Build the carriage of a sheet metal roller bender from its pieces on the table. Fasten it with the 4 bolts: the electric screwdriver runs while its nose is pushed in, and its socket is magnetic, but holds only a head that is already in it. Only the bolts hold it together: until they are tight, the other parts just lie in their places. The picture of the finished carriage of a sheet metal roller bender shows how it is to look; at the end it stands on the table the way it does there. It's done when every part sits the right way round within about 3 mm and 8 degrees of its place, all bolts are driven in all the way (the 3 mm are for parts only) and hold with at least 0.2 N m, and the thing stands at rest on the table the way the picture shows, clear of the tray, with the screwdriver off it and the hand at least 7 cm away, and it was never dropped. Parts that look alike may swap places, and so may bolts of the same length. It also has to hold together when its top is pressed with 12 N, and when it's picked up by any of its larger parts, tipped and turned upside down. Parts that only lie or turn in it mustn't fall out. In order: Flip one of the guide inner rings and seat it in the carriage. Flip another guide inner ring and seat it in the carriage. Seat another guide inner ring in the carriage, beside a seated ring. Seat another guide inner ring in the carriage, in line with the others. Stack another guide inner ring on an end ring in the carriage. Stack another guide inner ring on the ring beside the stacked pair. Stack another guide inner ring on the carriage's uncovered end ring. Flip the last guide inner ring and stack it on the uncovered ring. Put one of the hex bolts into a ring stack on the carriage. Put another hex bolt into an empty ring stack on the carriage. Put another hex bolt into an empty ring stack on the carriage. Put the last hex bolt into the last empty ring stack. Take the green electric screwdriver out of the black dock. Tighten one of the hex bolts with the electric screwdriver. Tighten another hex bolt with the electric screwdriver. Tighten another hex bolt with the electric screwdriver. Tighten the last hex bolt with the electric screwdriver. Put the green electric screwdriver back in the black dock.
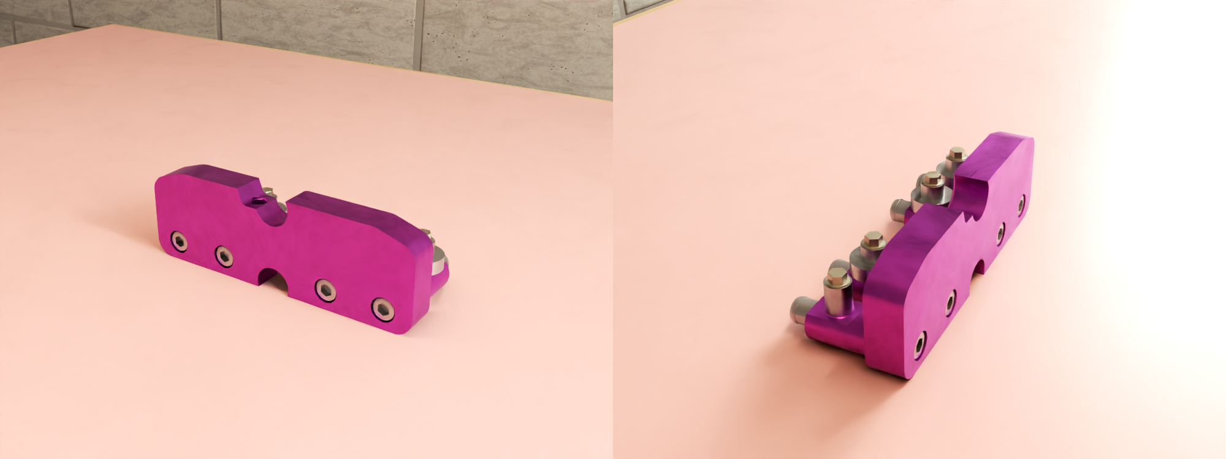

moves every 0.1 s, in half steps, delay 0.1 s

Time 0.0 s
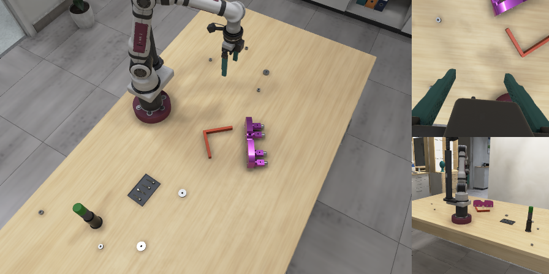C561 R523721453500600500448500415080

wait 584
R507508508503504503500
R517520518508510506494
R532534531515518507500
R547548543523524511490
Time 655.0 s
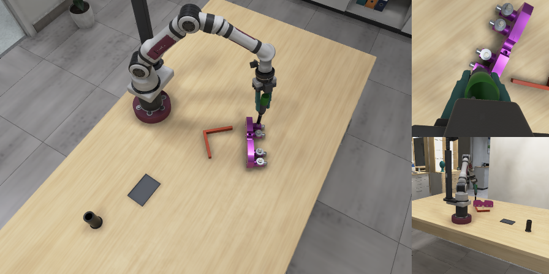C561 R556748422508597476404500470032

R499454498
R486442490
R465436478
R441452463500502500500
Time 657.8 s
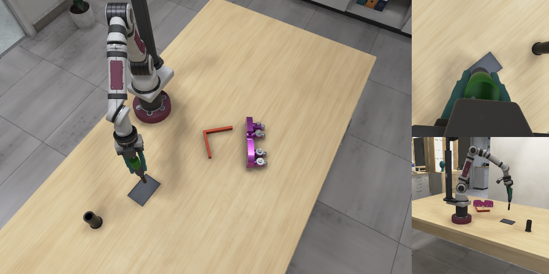C561 R439734348506596474402501481032

R411502444499504503500
R409502444
R409504444
R407504443497504503500
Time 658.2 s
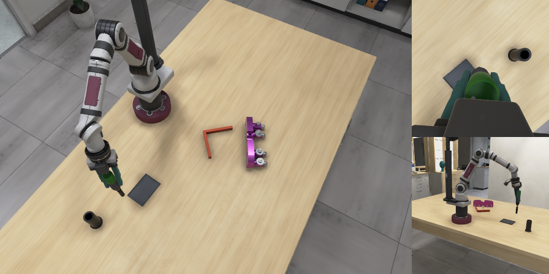C561 R420735336506597475401501483032

R407500443
R410498446
R417500450498502501500
R438504462
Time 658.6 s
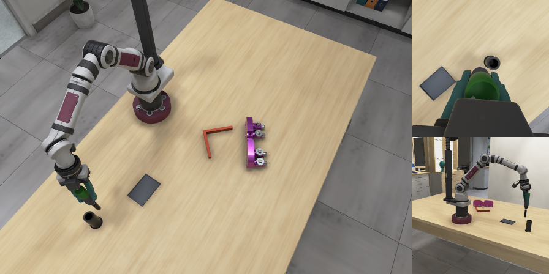C561 R401735325505597474401501484032

R464510474
R483508487
R492504496498502501500
R497500499
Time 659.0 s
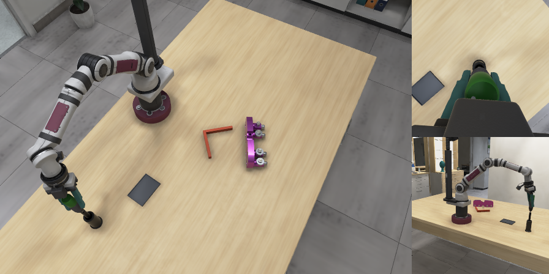C561 R394737320504596474401500485032

hold
hold
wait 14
R503506501
R503516501
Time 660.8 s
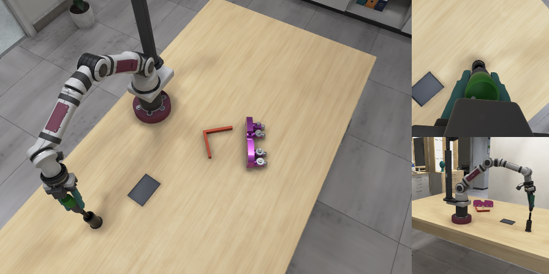C561 R394737320504596473401500486032

R503528501
R503542501
R500548500
R500550500
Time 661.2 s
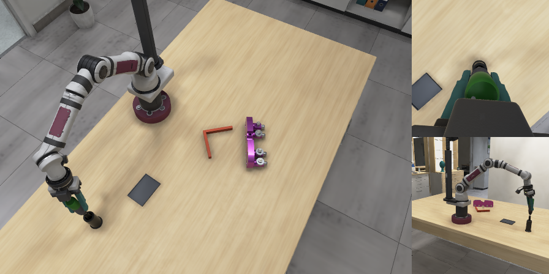C561 R394745320504596473401500486032

R497544499
R497536499
R497522499
hold
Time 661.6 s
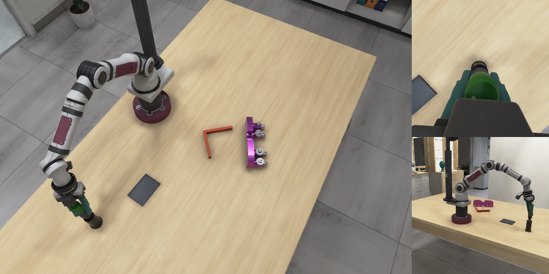C561 R394754320504596474401500486032

hold
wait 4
R500502500
R501506502
R501506502
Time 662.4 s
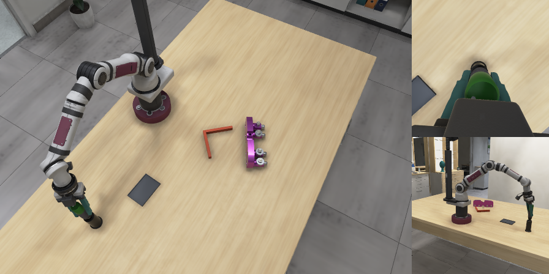C561 R394755319504596473401500486032

R500506500
R500508500
R500508500
R500506500
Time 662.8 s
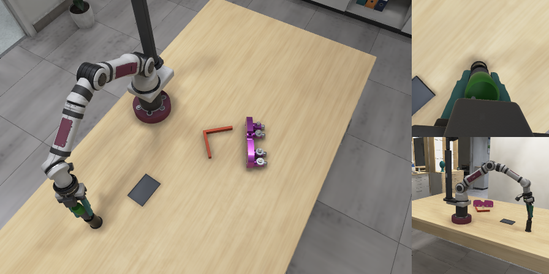C561 R394757320504596473401500486032

R500504500
R500504500
hold
R499502498
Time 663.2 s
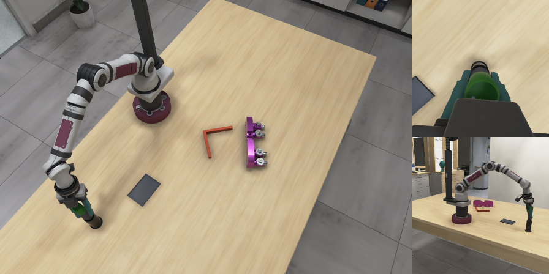C561 R394758320504596474401500486032

hold
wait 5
R499504498501500502518
hold
hold
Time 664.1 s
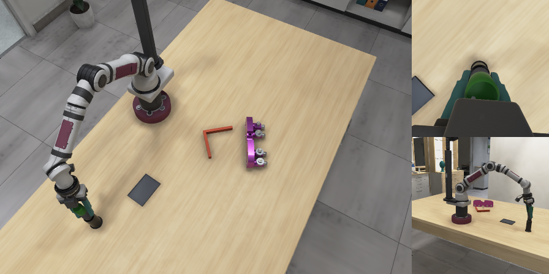C561 R394758320504597474401500486032

hold
R500500500
hold
R500494500
R499478503
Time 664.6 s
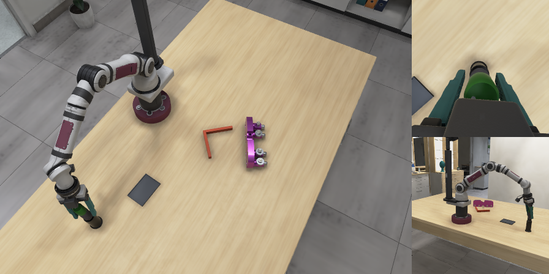C561 R394759319503597474401500486050

R499456503500500500505
R500438500
R499426498500500500509
R500422500
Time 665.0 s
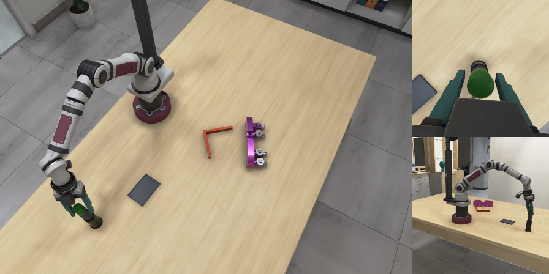C561 R394750320503596474401499486054

R500428500
R500448500
R502468499
R502486499
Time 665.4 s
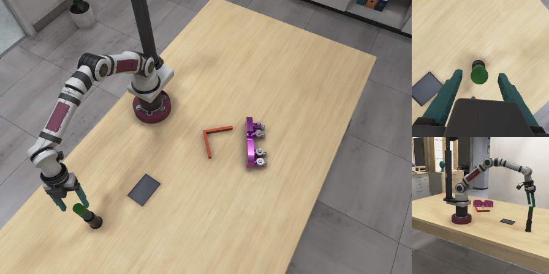C561 R394735320503596474401499486059

R500498500500500500504
hold
R500500500
R500500500500500500497
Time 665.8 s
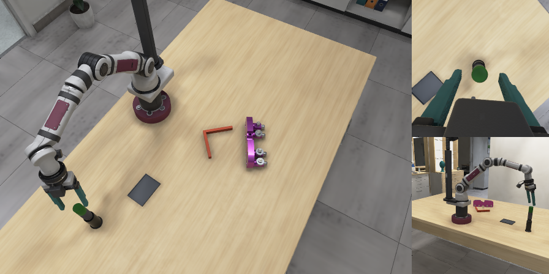C561 R394733320503596474401499486063

hold
hold
hold
hold
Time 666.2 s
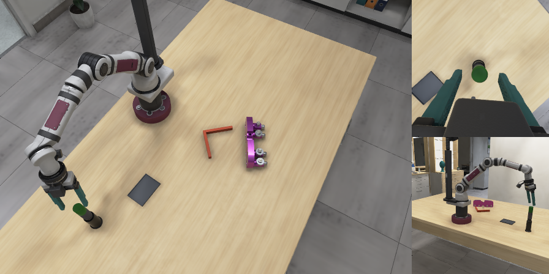C561 R394733320503596474401499486060

hold
hold
hold
hold
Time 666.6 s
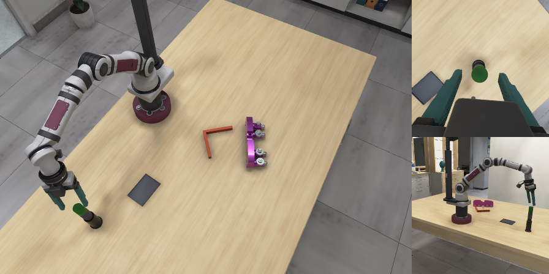C561 R394733320503596474401499486060

hold
hold
hold
hold
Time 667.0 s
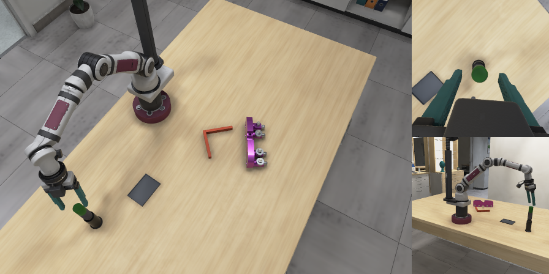C561 R394733320503596474401499486060

done
